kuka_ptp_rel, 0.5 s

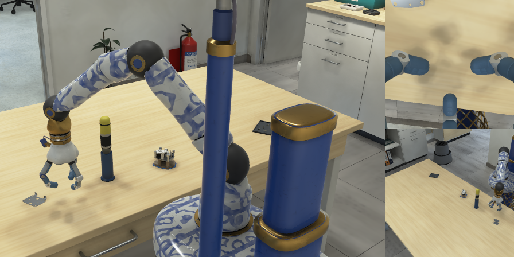R joints -29 38 5 92 -4 53 142, 481 265 72, -3 -2 -100, -29 -96 3, 51, tips 0 -34 134, 29 17 135, -29 17 135. Torso joints 456. Base. Camera -746 758 884, 71 -56 -43, -61 -79 3

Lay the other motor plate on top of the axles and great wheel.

PTP_REL {A1 -2.53, A2 15.33, A3 1.36, A4 -28.07, A5 -1.61, A6 12.02, A7 1.26}
GRIP(61.7)
SET_thumb({thumb_x 0.0, thumb_y -2.8, thumb_z 4.3})
SET_index({index_x 4.2, index_y 1.9, index_z 5.7})
SET_middle({middle_x -4.6, middle_y 1.8, middle_z 5.7})
